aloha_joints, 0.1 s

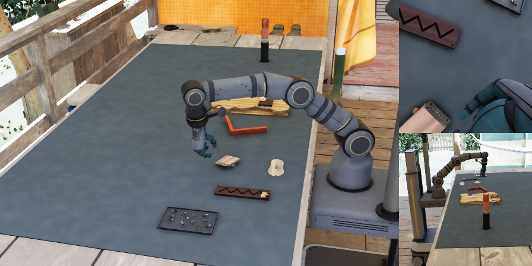R joints -19 41 9 50 -11 96 -37, 488 156 66, -33 -63 -70, 33 62 -71, 9, tips 13 24 105, 13 54 105, 5 37 62. Torso joints 308. Base. Camera 145 1480 831, 25 -85 -46, -97 -26 -4
[-0.334, 0.720, 0.149, 0.868, -0.185, 1.674, -0.642, 0.11, 0.013, 0.024, 0.105, 0.013, 0.054, 0.105, 0.005, 0.037, 0.062, 0.308, 0.000, 0.000, 0.000]

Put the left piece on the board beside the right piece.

[-0.335, 0.715, 0.149, 0.878, -0.185, 1.669, -0.639, 0.10, 0.013, 0.024, 0.104, 0.013, 0.054, 0.105, 0.005, 0.037, 0.062, 0.308, 0.000, 0.000, 0.000]
